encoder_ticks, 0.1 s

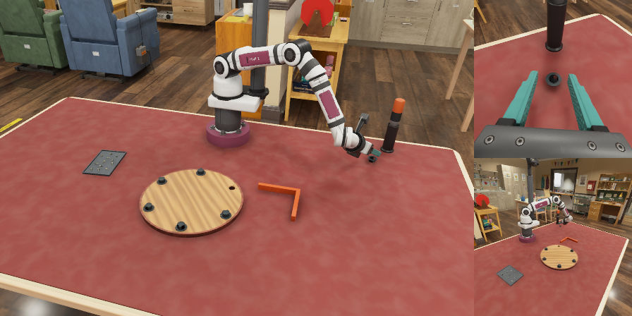R joints -62 64 80 51 74 23, 45 524 58, -72 43 -54, 53 85 -3, 48. Camera 1225 368 724, -81 -22 -54, -27 96 1
1340,2774,2954,2630,2888,2310,48

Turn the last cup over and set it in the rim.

1323,2836,2896,2652,2905,2274,48
